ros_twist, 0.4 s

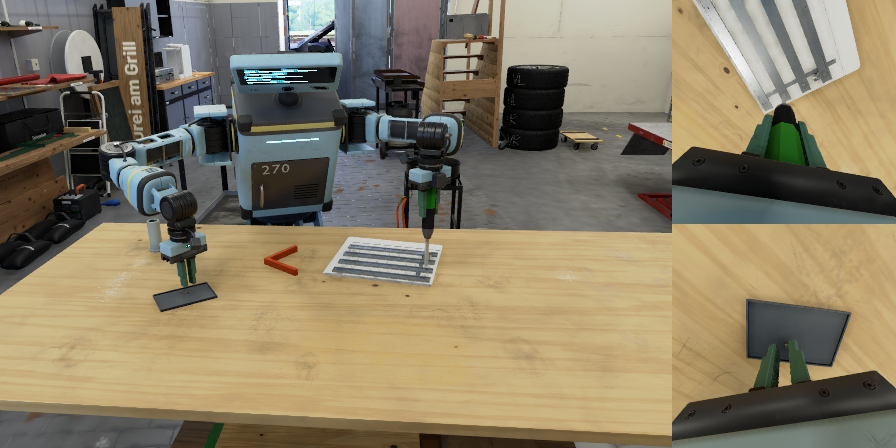R 527 -356 44, -1 0 -100, 58 -82 -1, 14. L 584 297 190, 0 0 -100, -33 95 0, 33. Base. Camera 1881 -287 681, -91 23 -35, 25 97 -2

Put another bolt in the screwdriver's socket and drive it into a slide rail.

right_twist: {linear: {x: -0.002, y: -0.003, z: -0.008}, angular: {x: 0.00, y: 0.00, z: 0.00}}
right_gripper: {position: 0.014}
left_twist: {linear: {x: 0.002, y: 0.002, z: -0.007}, angular: {x: 0.00, y: 0.00, z: 0.01}}
left_gripper: {position: 0.000}
cmd_vel: {linear: {x: 0.000, y: 0.000}, angular: {z: 0.000}}
